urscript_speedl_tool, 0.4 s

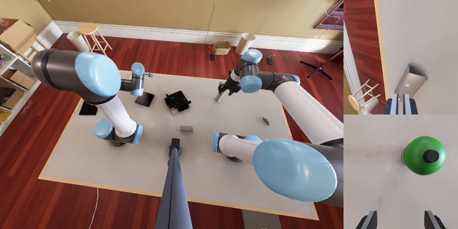R 365 642 460, 0 100 0, 99 0 -12, 58. L -257 718 686, -21 79 58, -12 57 -82, 6. Camera 842, 0 91 42, 100 0 0

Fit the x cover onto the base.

speedl(in_tool([0.000, 0.000, 0.000, 0.00, 0.00, 0.00]), a=5) # right
rq_move(81) # right
speedl(in_tool([-0.003, -0.033, 0.070, 0.25, -0.15, 0.64]), a=5) # left
rq_move(231) # left
